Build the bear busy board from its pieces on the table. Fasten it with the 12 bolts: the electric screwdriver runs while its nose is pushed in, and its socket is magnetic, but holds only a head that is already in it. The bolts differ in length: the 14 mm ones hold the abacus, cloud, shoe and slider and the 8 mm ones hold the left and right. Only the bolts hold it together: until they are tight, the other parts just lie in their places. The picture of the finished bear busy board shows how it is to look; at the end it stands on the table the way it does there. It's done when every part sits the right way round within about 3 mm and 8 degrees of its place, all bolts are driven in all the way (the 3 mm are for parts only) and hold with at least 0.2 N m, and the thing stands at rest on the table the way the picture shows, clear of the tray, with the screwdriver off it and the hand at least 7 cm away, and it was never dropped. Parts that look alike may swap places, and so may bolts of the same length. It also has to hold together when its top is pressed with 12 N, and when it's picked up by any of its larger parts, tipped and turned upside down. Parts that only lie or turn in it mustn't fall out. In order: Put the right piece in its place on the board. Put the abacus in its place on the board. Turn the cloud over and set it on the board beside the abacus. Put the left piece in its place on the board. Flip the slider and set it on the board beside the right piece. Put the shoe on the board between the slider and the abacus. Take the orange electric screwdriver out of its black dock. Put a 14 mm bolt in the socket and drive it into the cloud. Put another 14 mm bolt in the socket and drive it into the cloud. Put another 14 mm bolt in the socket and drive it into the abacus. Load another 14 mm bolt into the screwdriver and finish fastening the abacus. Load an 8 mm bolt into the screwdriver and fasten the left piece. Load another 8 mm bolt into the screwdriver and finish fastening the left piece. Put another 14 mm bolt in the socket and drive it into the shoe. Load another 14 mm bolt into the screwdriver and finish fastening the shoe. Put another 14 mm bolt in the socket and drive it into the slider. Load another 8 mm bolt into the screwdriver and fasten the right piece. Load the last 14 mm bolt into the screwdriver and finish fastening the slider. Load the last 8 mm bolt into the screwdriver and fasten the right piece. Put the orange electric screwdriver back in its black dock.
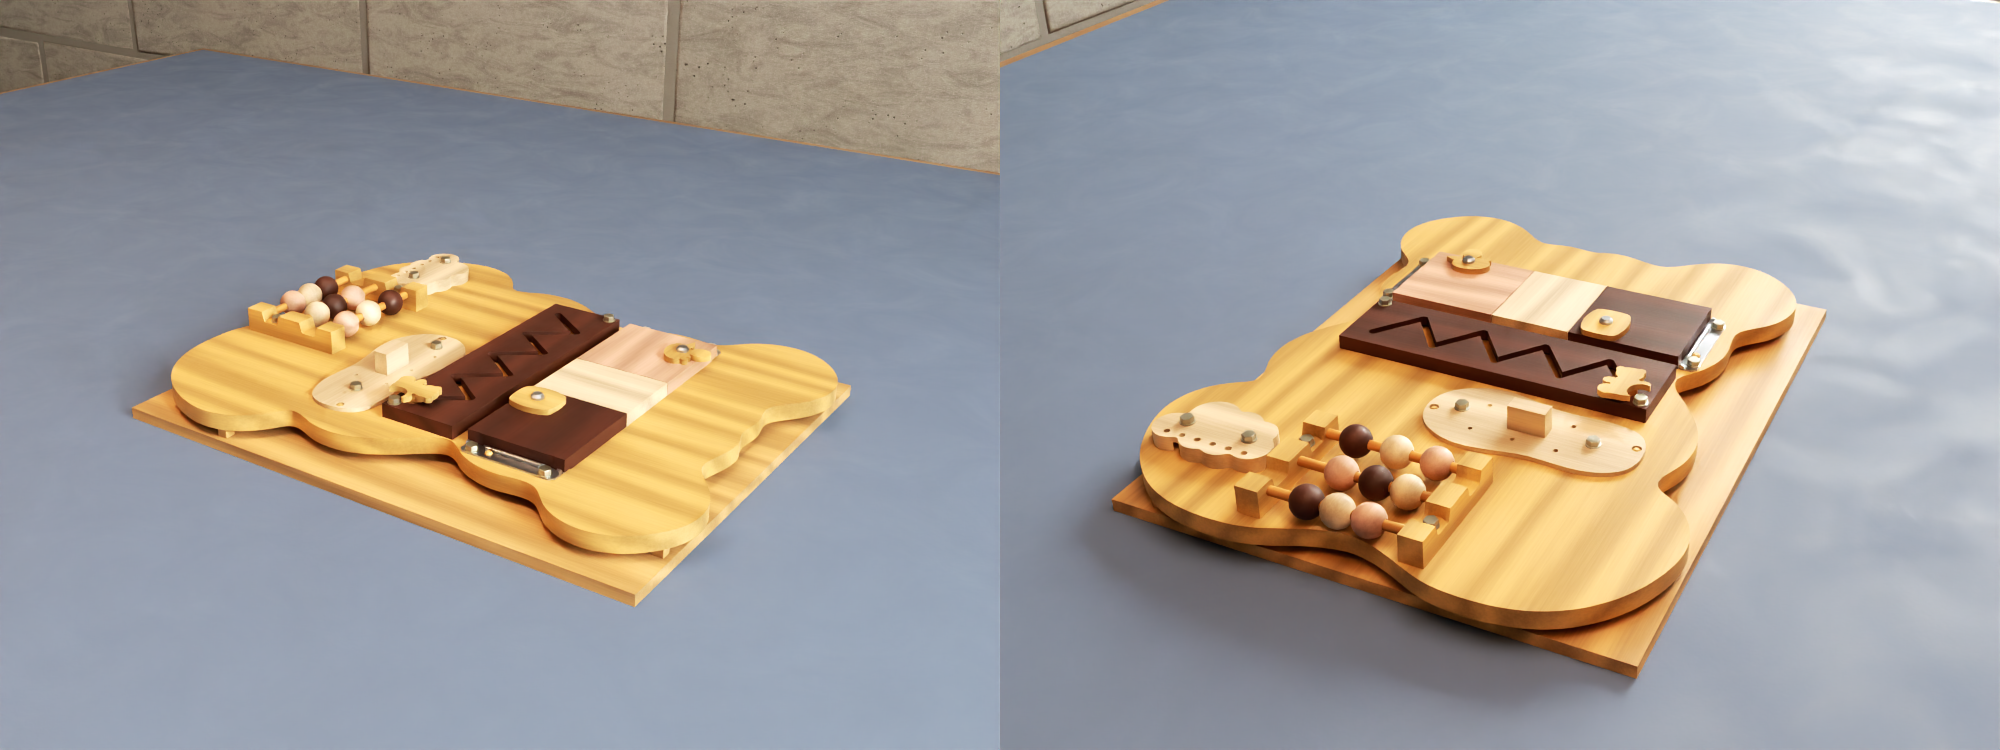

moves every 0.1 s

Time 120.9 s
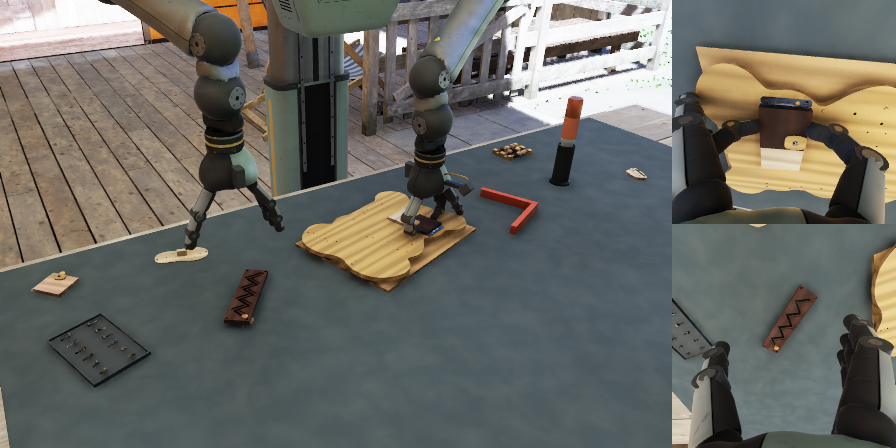C530 R457628473500600500587500550126t500425645i523574647m500574647r477574647e408533522 L547656521502600504432504427047t500533629i523407637m500469631r477409638e580543571

Lt500502500i500499499m500498501
Li500500499
L500498501i500502501m500499500
L501497501i500499500m500500499r500497498
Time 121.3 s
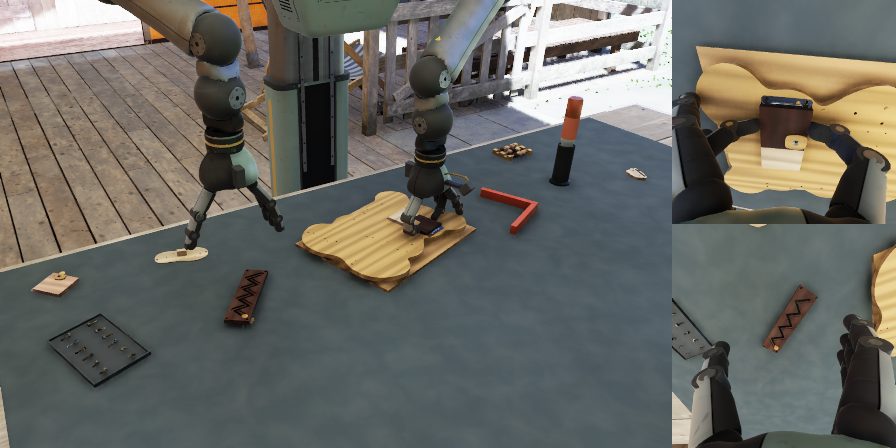C530 R457628472500600500587500550126t500425645i523574647m500574647r477574647e408533522 L547655521502600504432504427050t500535629i523407637m500468631r477409638e581543571

L501494501
L500491502500500500500i500496497r500495496
L500486502t500499500i500495496r500493495
L500482501r500493495
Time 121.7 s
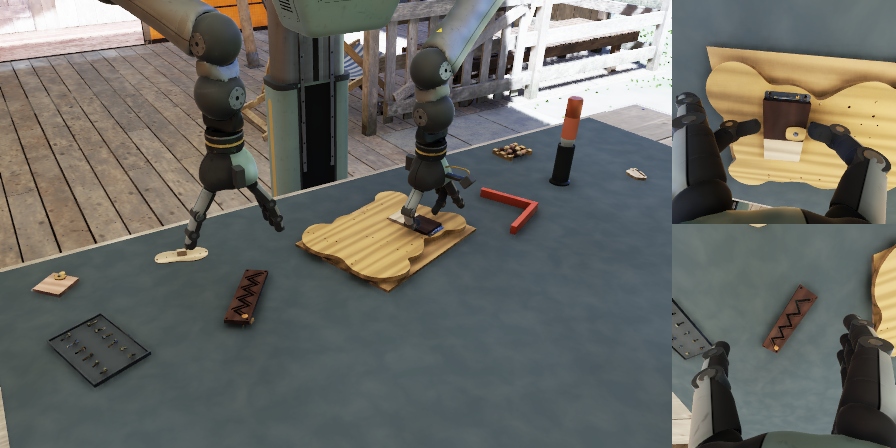C530 R457628473500600500587500550126t500425645i523574647m500574647r477574647e408533522 L547651521502600504432504427049t500535629i523404635m500468631r477402633e582541571

L501478500i500497497r500494495
L501474501i500496497
L500475502i500496496r500499499
L500480501r500496496
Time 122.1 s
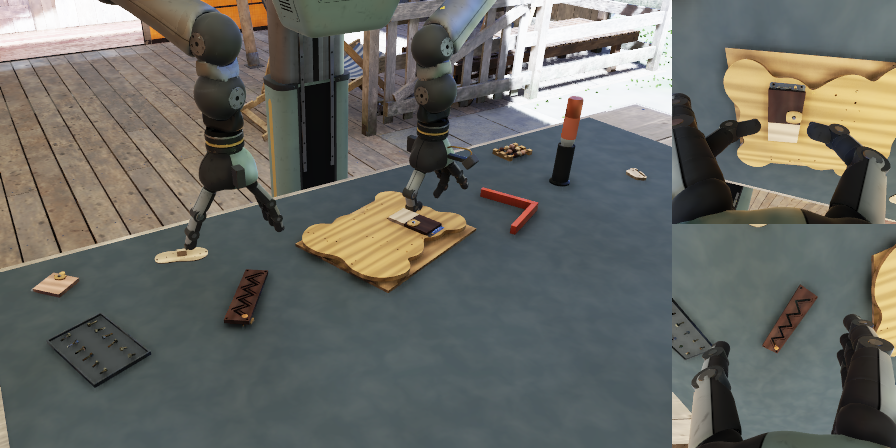C530 R457628473500600500587500550126t500425645i523574647m500574647r477574647e408533522 L547641521502600504432504427049t500534629i523400631m500468631r477401632e584534571

L501487501r500496496
hold
Li500499499r500496496
Lr500496496
L500499501r500496496
hold
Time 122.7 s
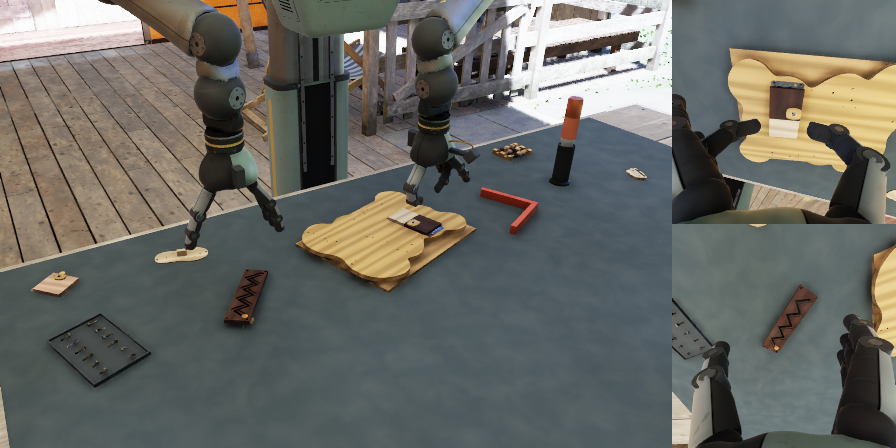C530 R457628473500600500587500550126t500425645i523574647m500574647r477574647e408533522 L547639521502600504432504427049t500534629i523398629m500468631r477401632e585532572

hold
hold
Lr500496496
hold
hold
Lr500496496
hold
hold
Lr500496496
hold
hold
hold
Lr500496496
Lr500494494
hold
hold
Lr500496496
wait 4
Lr500496496
hold
hold
hold
Lr500496496
hold
hold
hold
Lr500496496
hold
hold
hold
Lr500496496
hold
hold
hold
Lr500496496
hold
hold
hold
Lr500496497
hold
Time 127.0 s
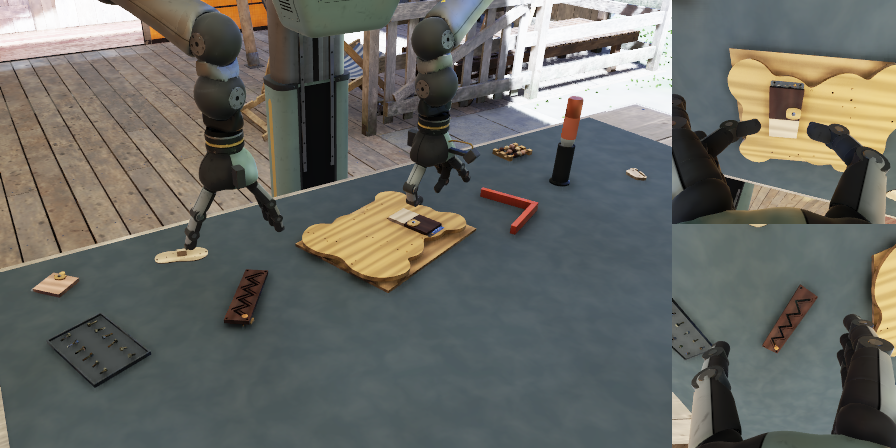C530 R457628473500600500587500550126t500425645i523574647m500574647r477574647e408533522 L547639521502600504432504427049t500534629i523398629m500468631r477402633e585532572

hold
Lr500496496
hold
Lr500496497
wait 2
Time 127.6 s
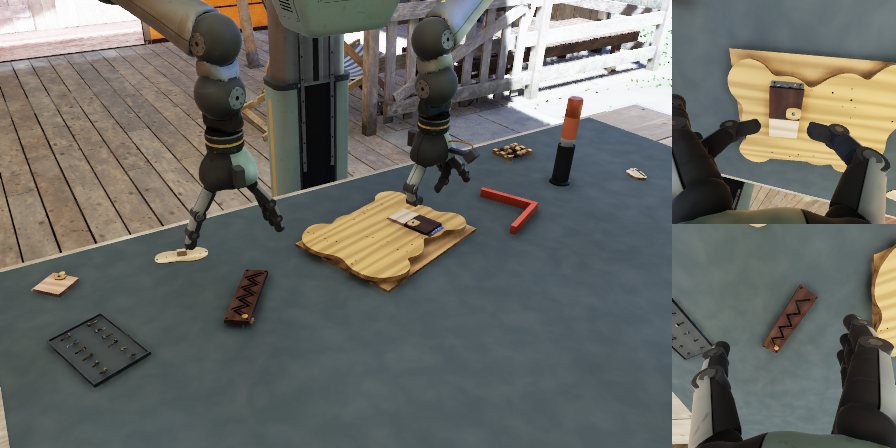C530 R457628473500600500587500550126t500425645i523574647m500574647r477574647e408533522 L547639521502600504432504427049t500534629i523398629m500468631r477399630e585532572

Lr500499499
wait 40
L500498502
L500490502
L500479501
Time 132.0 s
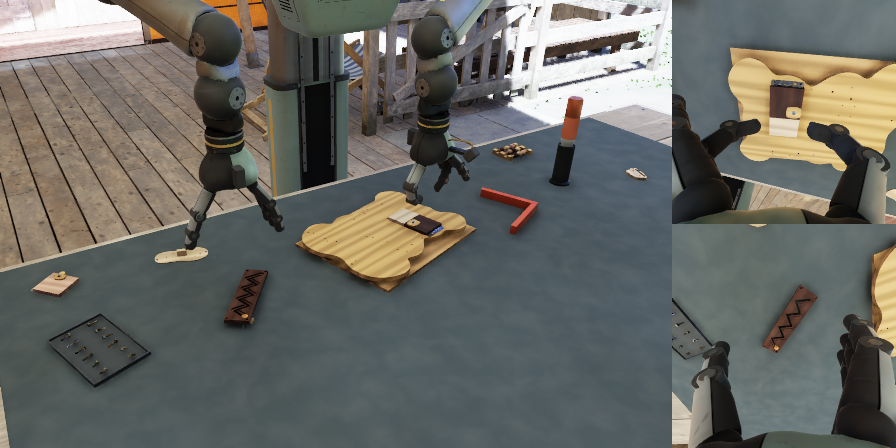C530 R457628472500600500587500550126t500425645i523574647m500574647r477574647e408533522 L547637521502600504432504427049t500534629i523398629m500468631r477398629e585531572

L501467502
L502459503e503472503
L502454503
L501451502e498466505
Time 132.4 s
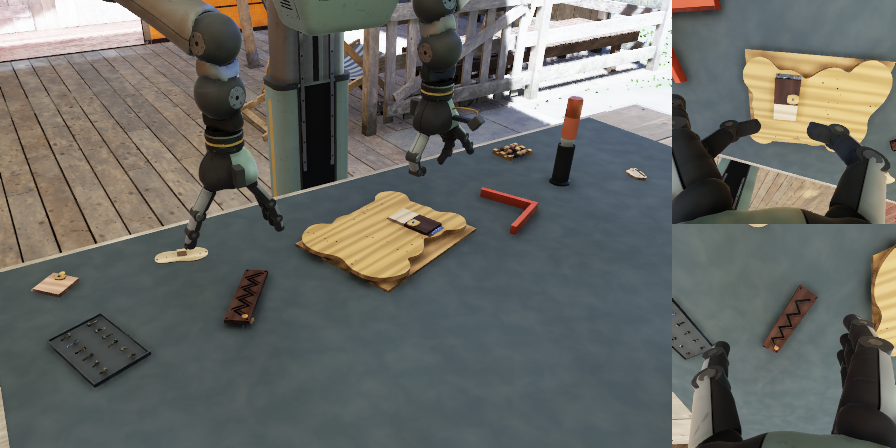C530 R457628473500600500587500550126t500425645i523574647m500574647r477574647e409532522 L547620521502600504432504427049t500534629i523398629m500468631r477398629e588519573

L500453501e494464506
L500457500
L499465501e493475505
L499474502e492478505
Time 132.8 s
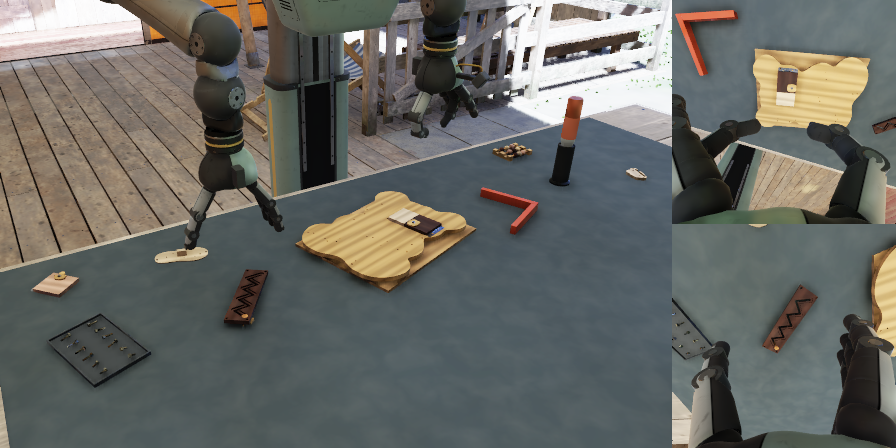C530 R457628473500600500587500550126t500425645i523574647m500574647r477574647e408532522 L547602521502600504432504427049t500534629i523398629m500468631r477398629e586505577

L500486502
hold
hold
hold
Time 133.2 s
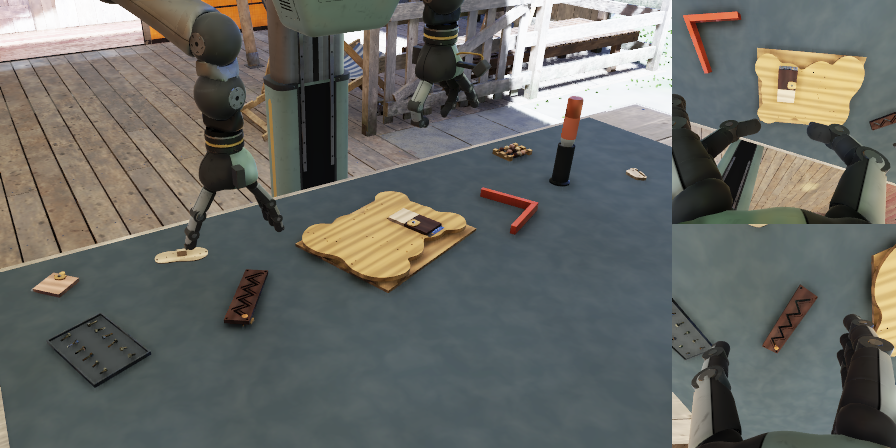C530 R457628472500600500587500550126t500425645i523574647m500574647r477574647e408532522 L547599521502600504432504427049t500534629i523398629m500468631r477398629e585502578

L500499502
hold
hold
B500505500
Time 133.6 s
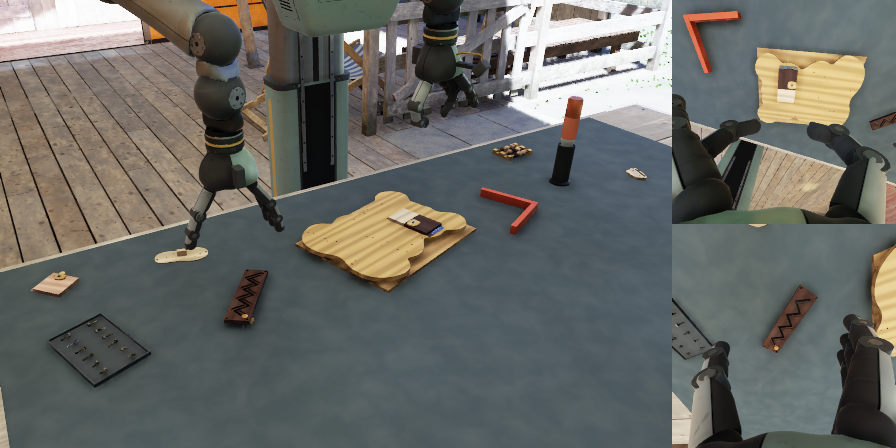C530 R457628473500600500587500550126t500425645i523574647m500574647r477574647e408532522 L547599521502600504432504427049t500534629i523398629m500468631r477398629e585502578

B500514500
B500525500
B500535500
B500544499
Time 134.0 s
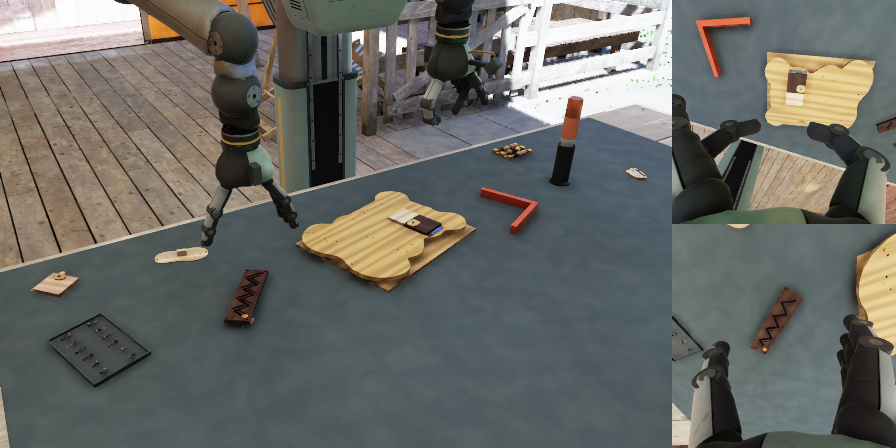C530 R465628477500600500587500550126t500425645i523574647m500574647r477574647e417532527 L555599526502600504432504427049t500534629i523398629m500468631r477398629e595502583

B500551499
B500558499
B501562500
B501566500
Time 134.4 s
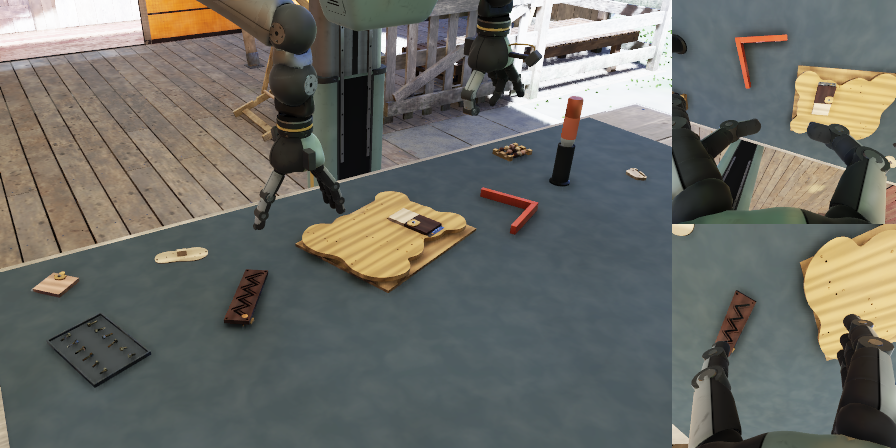C530 R487628490500600500587500550126t500425645i523574647m500574647r477574647e438532539 L577599538502600504431504427049t500534629i523398629m500468631r477398629e616502595

B500566499
B500566499
B500565500
B500561500
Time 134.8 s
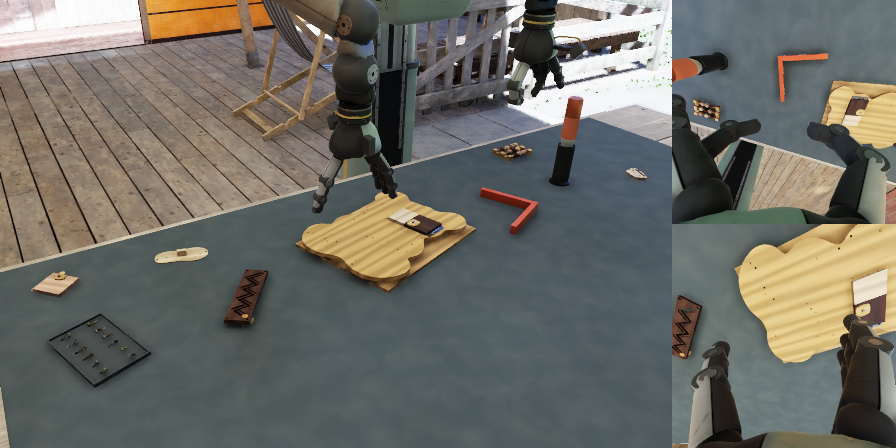C530 R512628504500600500587500550126t500425645i523574647m500574647r477574647e463532554 L602599552502600504431504428049t500534629i523398629m500468631r477398629e640502609

B500554499
B501547499
B500539500
B500529500
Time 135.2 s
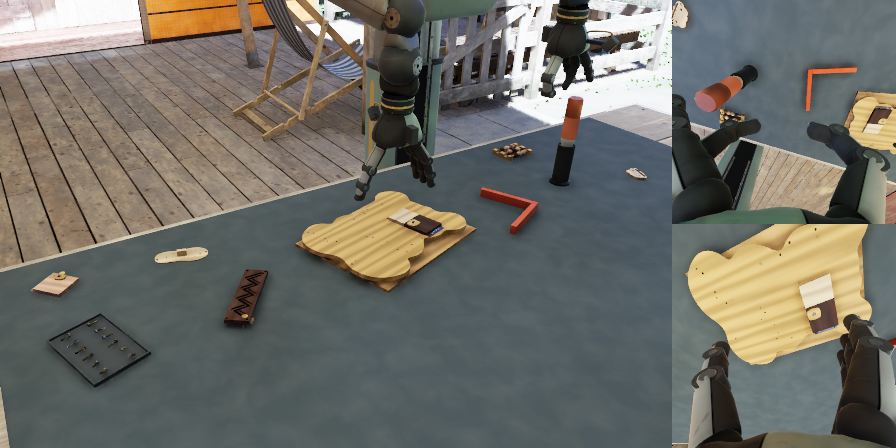C530 R530628515500600500587500550126t500425645i523574647m500574647r477574647e481532564 L620599563502600504431504428049t500534629i523398629m500468631r477398629e658502619

B500518500
B500508500
hold
hold
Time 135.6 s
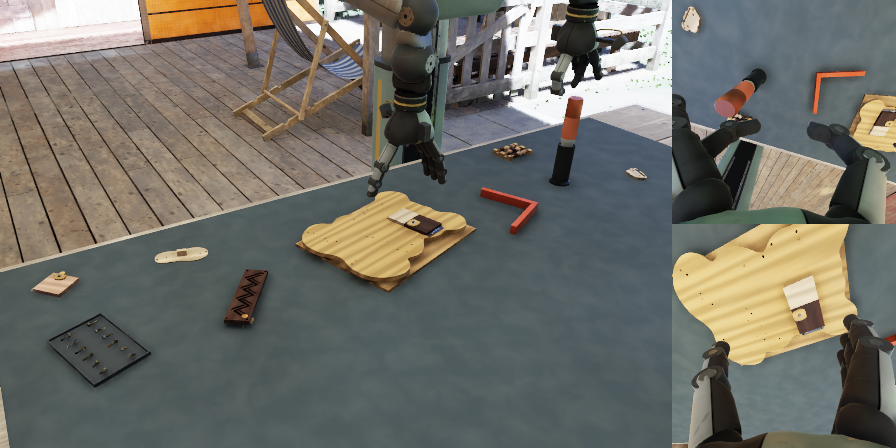C530 R534628517500600500587500550126t500425645i523574647m500574647r477574647e486532567 L624599565502600504431504428049t500534629i523398629m500468631r477398629e663502621

hold
hold
hold
hold
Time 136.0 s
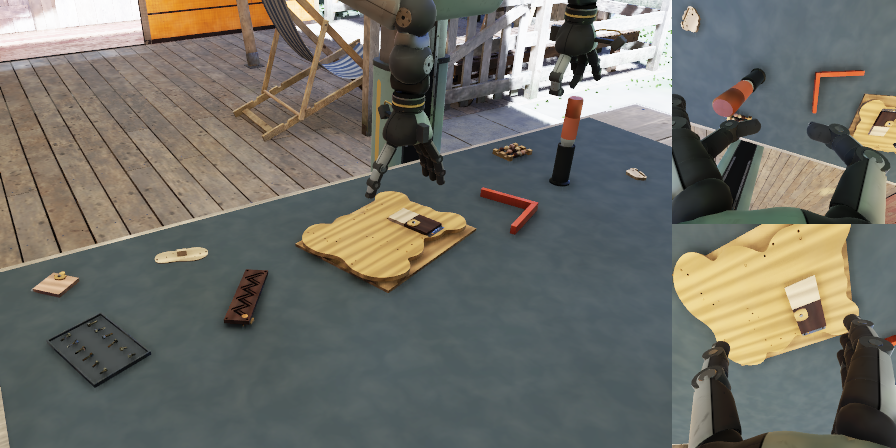C530 R534628517500600500587500550126t500425645i523574647m500574647r477574647e485532567 L624599565502600504431504428049t500534629i523398629m500468631r477398629e663502621

hold
hold
hold
hold
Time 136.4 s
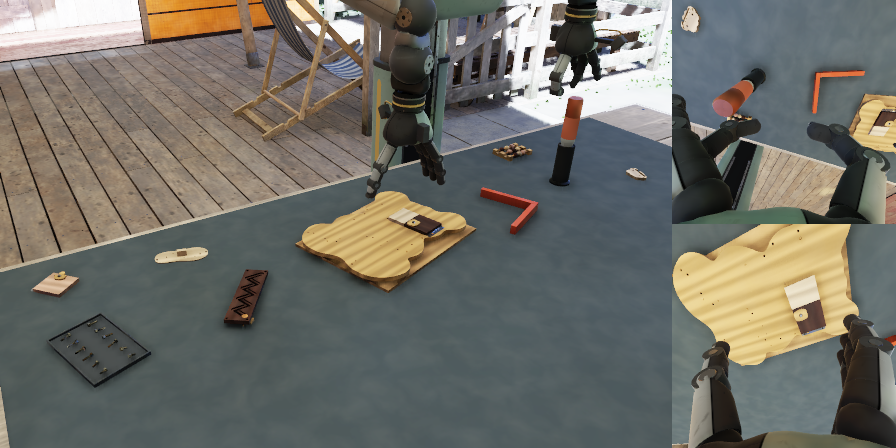C530 R534628517500600500587500550126t500425645i523574647m500574647r477574647e486532567 L624599565502600504431504428049t500534629i523398629m500468631r477398629e663502621

hold
hold
hold
hold
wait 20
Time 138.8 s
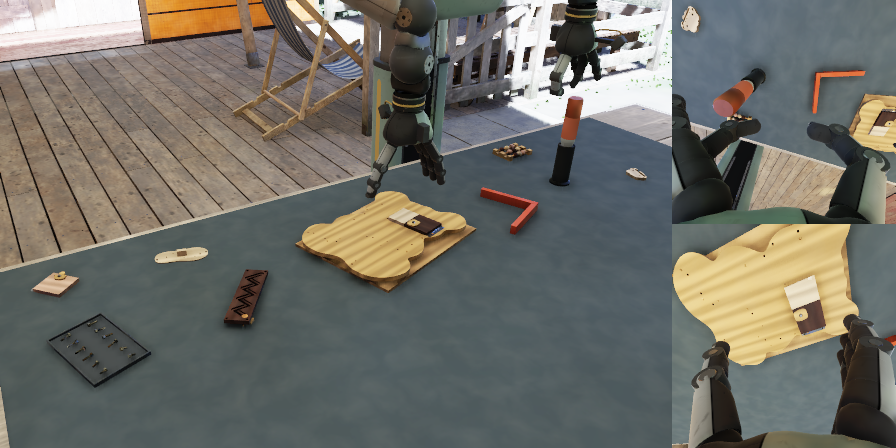C530 R534628517500600500587500550126t500425645i523574647m500574647r477574647e486532567 L624599565502600504431504428049t500534629i523398629m500468631r477398629e663502621

R504499506500496500500t500503500i500497500m500497500r500497500 L504497505500496500500t500497500m500503500
R512499515500488500500t500506500i500494500m500494500r500494500 L511494512499486500500t500496500m500505500
R520500525500480500500t500509500i500491500m500491500r500491500 L519491520499476499500t500496500e522491514
R528500534499472500500t500511500i500490500m500490500r500490500 L527490529499467499500t500497500m500504500e530488520
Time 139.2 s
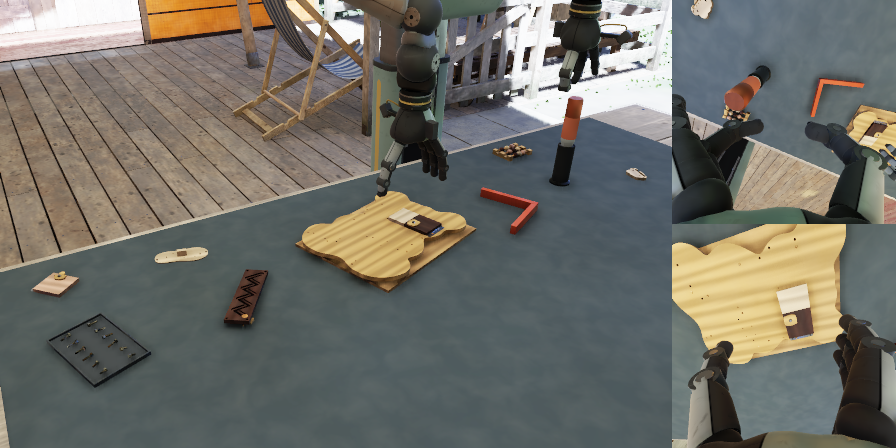C530 R539628523500600500577500564120t500430645i523568647m500568647r477568647e486533567 L628597569502600504447504415042t500531629i523398629m500471631r477398629e669500625

R531501540500468500500t500510500i500490500m500490500r500490500 L530490533499462499500t500497499i500500501m500502499e532487524
R532504543500466500500i500496500m500496500r500496500 L531490532499459500500t500496499i500503503m500503499r500504503
R532505543500465500500t500504499i500496499m500496499r500496499 L531494528499460500500i500505504r500506505e533499524
R533504542500465499500t500500501i500498500m500498500r500498500 L531500524499462499500i500506505r500506505
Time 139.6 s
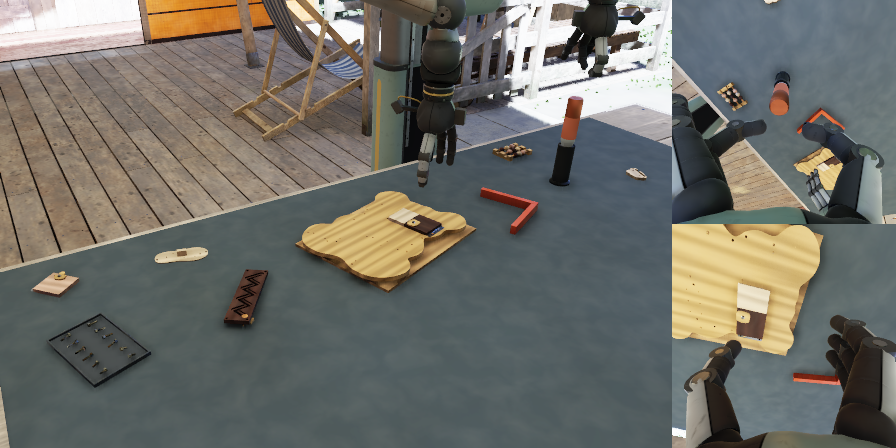C530 R553630540500600499536501593102t500439646i523559647m500559647r477559647e489533564 L642593582500600502503502400036t500528628i523400631m500474630r477401632e685497636

R533503541501466499500t500510502i500492501m500492501r500492501 L531506521500464499500t500500501i500498498m500499501r500497497e522500520
R532501542501466500500t500521501i500487501m500487501r500487501 L530512518500465500500
R532500543500466500500t500519501i500489501m500489501r500489501 L530515514500466500500e520510516
R531501542500467500500t500495498i500505499m500505499r500505499e534495487 L530520512500469500500t500501500
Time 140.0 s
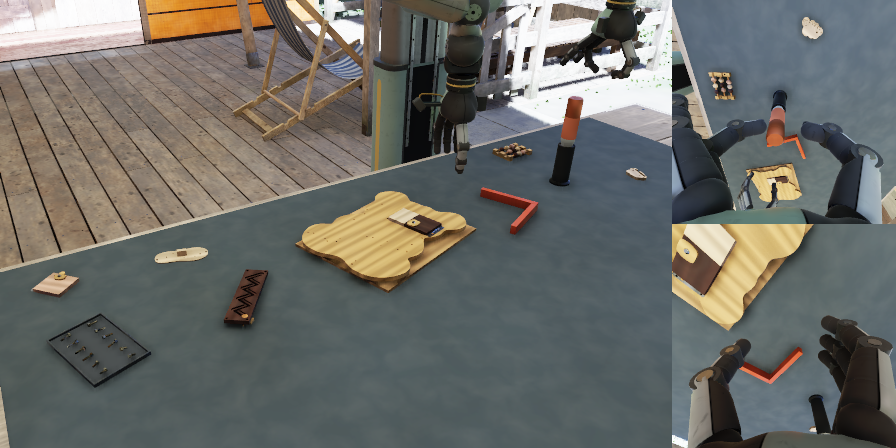C530 R567631558500600500485500599077t500454647i523548648m500548648r477548648e499534559 L655598589500600502554501416036t500527629i523399630m500474631r477399630e695499645

R531502542500466500500e541489487 L530525509499470500500
R531502541500466500500 L529530507499472500500e516524509
R531503542500466500500 L529533505500473500500
R533503542501466499500 L529535501499474500500
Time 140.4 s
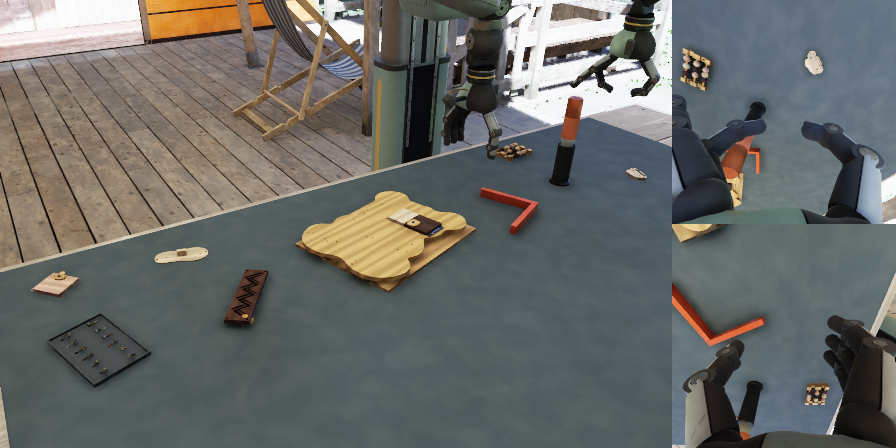C530 R581632576500600499437500578097t500442645i523557647m500557647r477557647e519531554 L668610591499600501585501447037t500528629i523398629m500474631r477398629e703508649

R532505543501466500500 L528540501500474500500e512535503
R533503544500466500500 L527540500500474500500
R533501544500466500500 L527540501499474500500
R532499544500465499500e560496509 L527539501499475499500
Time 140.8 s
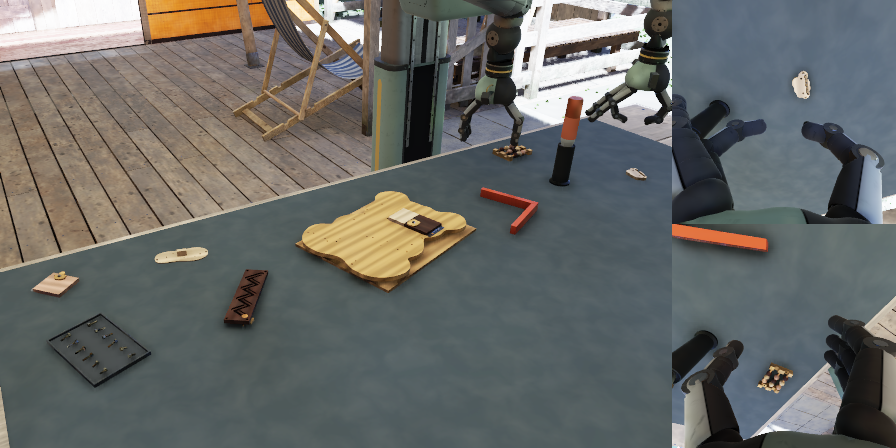C530 R596634594500600500407500536098t500442645i523557647m500557647r477557647e544533553 L681629591498600501599502484037t500528629i523398629m500474631r477398629e708522651

R531500544500465499500e562488515 L524538500499477499500
R531502541500466500500 L516537499499483500500
R531504540500467500500 L510533500500490500500
R532504542501466500500 L504525499500495500500
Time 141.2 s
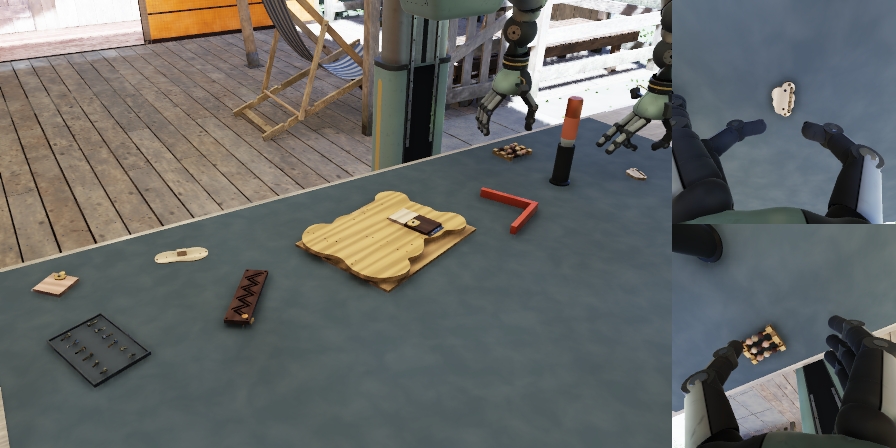C530 R611635612500600500401500484098t500441645i523557647m500557647r477557647e571531561 L689645590498600501599502511037t500528629i523398629m500474631r477398629e708533651

R528507538501469500500e544503526 L500516500
R522511531500475499500 L499507501e498504497
R514516520500484499500
R506520509500492499500
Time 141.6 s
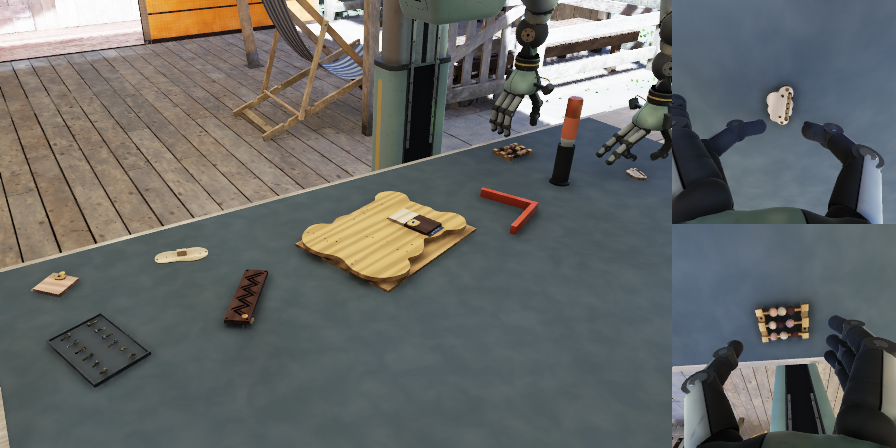C530 R621640626500600500414500448098t500441645i523557647m500557647r477557647e587534571 L690650590498600500599502512037t500528629i523398629m500474631r477398629e707536650

R501517502
R499509500
hold
hold
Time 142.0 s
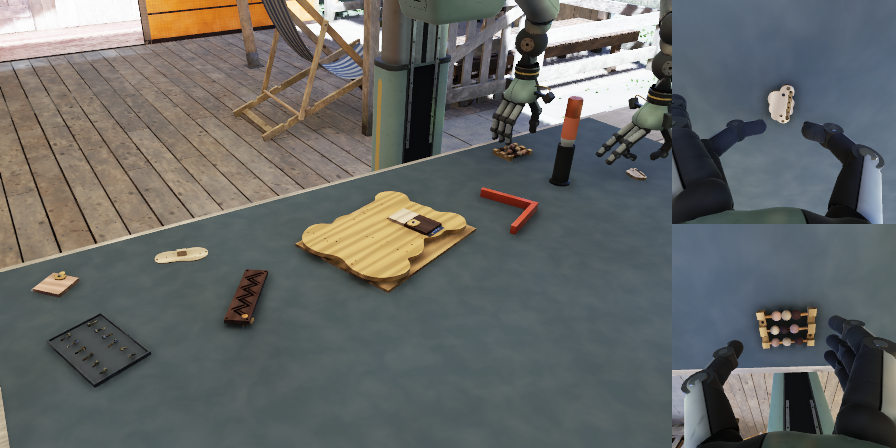C530 R622645626500600500415500447098t500441645i523557647m500557647r477557647e588538572 L689650590498600500599502512037t500528629i523398629m500474631r477398629e707536650

R498499501
hold
hold
hold
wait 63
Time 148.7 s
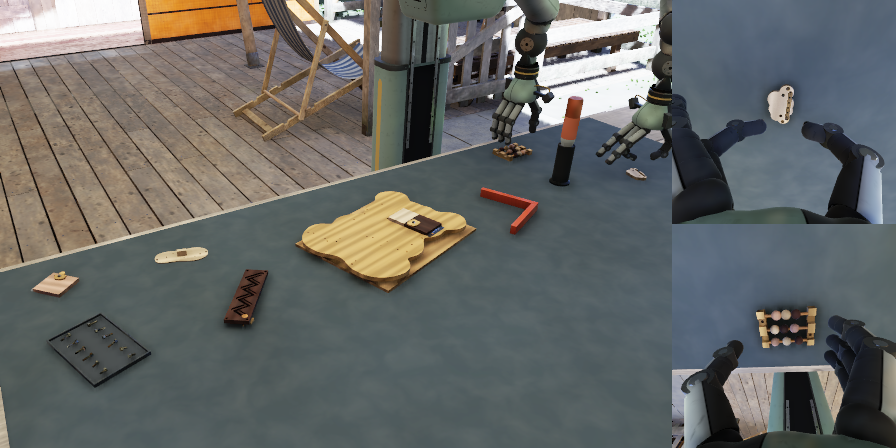C530 R622645626500600500415500447098t500441645i523557647m500557647r477557647e587538572 L690650590498600500599502512037t500528629i523398629m500474631r477398629e707536650

R499501500
R498507500
R496514499
R496517499
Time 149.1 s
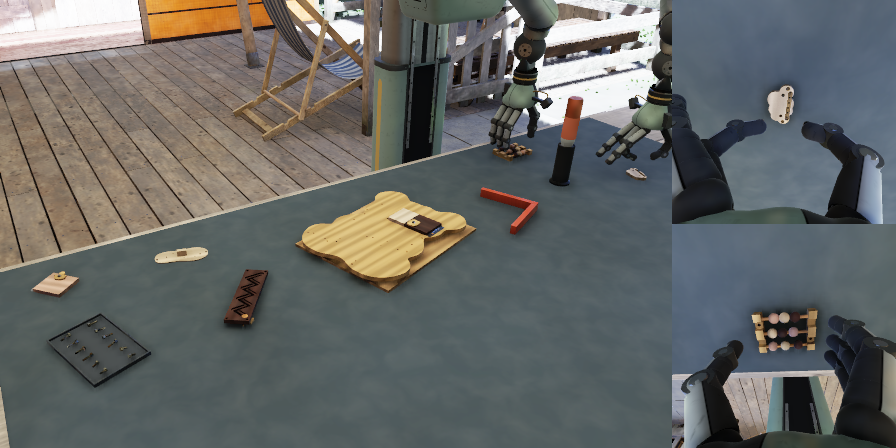C530 R621649626500600500415500447098t500441645i523557647m500557647r477557647e587540572 L690650590498600500599502512037t500528629i523398629m500474631r477398629e707536650

R498516498
R499514500
R498513500
R499509500 L499499501
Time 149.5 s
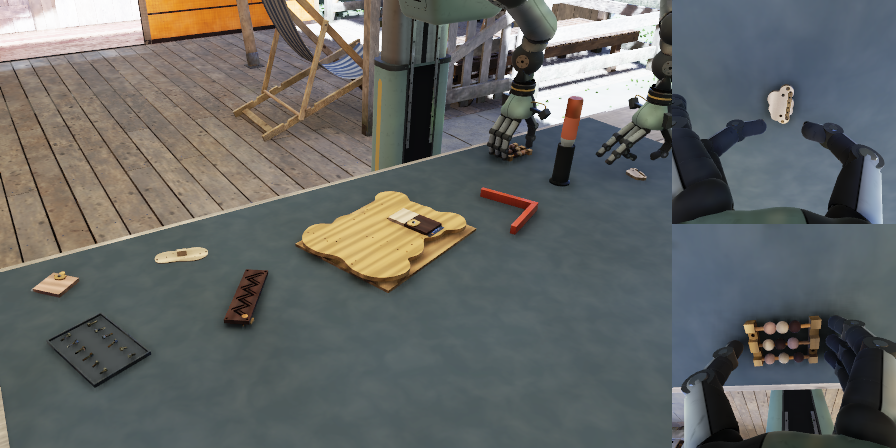C530 R621656625500600500415500447098t500441645i523557647m500557647r477557647e587545573 L690650590498600500599502512037t500528629i523398629m500474631r477398629e707536650

R499505501
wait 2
Rt500502500i500498500m500498500r500498500
Rt500506500i500495500m500495500r500495500
R499500500i500495500m500495500r500495500
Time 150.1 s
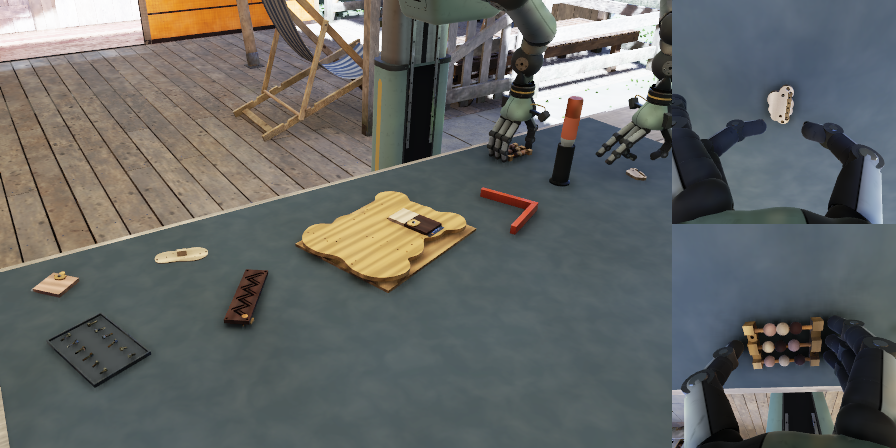C530 R621657625500600500415500447095t500443645i523556647m500556647r477556647e587546573 L690650590498600500599502512037t500528629i523398629m500474631r477398629e707536650

Rt500504500i500495500m500495500r500495500
Ri500495500m500495500r500495500
Rt500501500i500495500m500495500r500494500
Rt500502500i500495500m500494500r500494500
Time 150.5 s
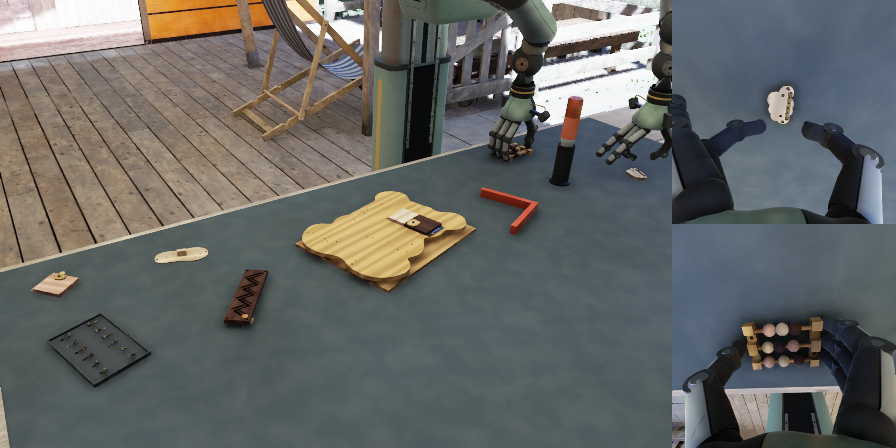C530 R621657625500600500415500447085t500446645i523550646m500550646r477550646e587546573 L690650590498600500599502512037t500528629i523398629m500474631r477398629e707536650

Rt500503500i500495500m500495500r500494500
Rt500504500i500495500m500494500r500494500
Rt500499500i500495500m500494500r500494500
Rt500503500i500498500m500498500r500498500
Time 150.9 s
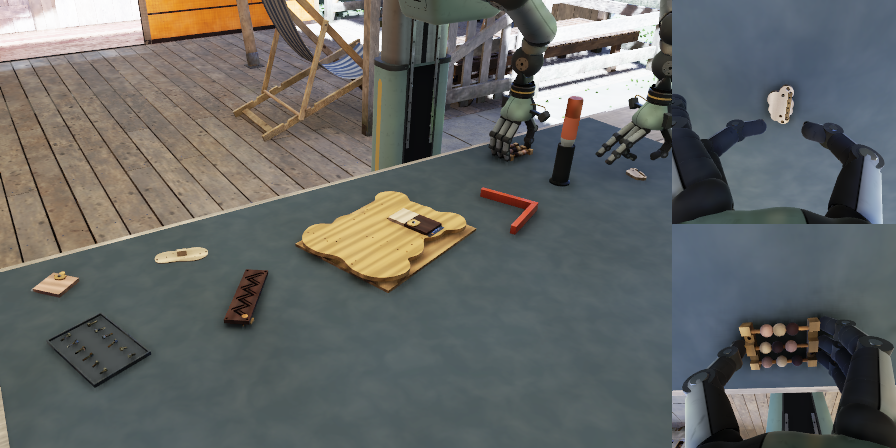C530 R621657625500600500415500447082t500446645i523546646m500546646r477546646e587546573 L690650590498600500599502512037t500528629i523398629m500474631r477398629e707536650

Rt500511500i500496500m500496500r500496500
Rt500519499i500494500m500494500r500494500
Rt500520499i500492500m500492500r500492500
Rt500520499i500489500m500489500r500489500
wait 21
R499499501
R499498500
R500495500
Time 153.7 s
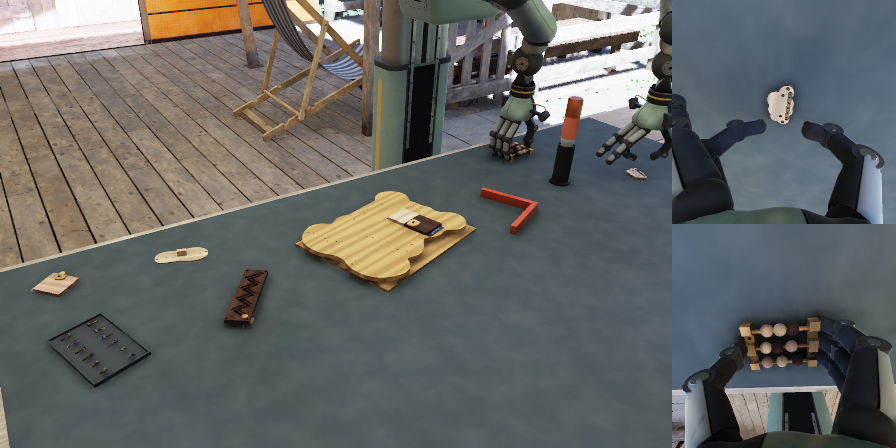C530 R621657625500600500415500447079t500449645i523545647m500545646r477546646e587546573 L690650590498600500599502512037t500528629i523398629m500474631r477398629e707536650

R500491501
R499483500
R498475500
R495472495500501500500
